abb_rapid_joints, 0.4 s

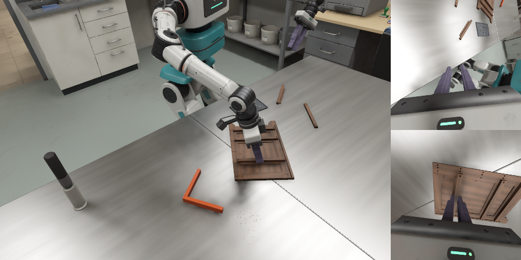R joints 89 54 -114 57 -66 56 143, 583 -465 33, 22 14 -97, -54 84 0, 11. L joints 68 65 -73 85 -60 84 -16, 441 278 131, -15 -60 -78, -48 -65 59, 28. Torso joints 338. Base. Camera 798 -1084 703, -48 61 -64, 82 56 -8
T_ROB_R: MoveAbsJ [88.6,54.2,-114.3,56.8,-66.4,56.0,143.0], vmax, fine, tool0;
T_ROB_R: g_MoveTo 10.8;
T_ROB_L: MoveAbsJ [68.3,65.1,-72.6,85.5,-60.4,84.0,-15.6], vmax, fine, tool0;
T_ROB_L: g_MoveTo 28.4;
Set_torso [337.8];
Set_base [0.0,0.0,0.0];

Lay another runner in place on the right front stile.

T_ROB_R: MoveAbsJ [88.2,53.4,-114.4,56.0,-66.5,56.1,143.2], vmax, fine, tool0;
T_ROB_R: g_MoveTo 0.0;
